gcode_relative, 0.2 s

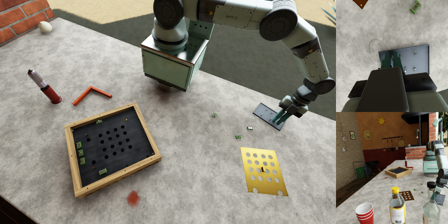R 14 586 27, 33 -9 -94, -27 -96 0, 11. Camera 604 231 644, -51 -19 -84, -44 89 6

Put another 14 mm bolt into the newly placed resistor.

G91 G1 X0.0 Y0.0 Z-1.8
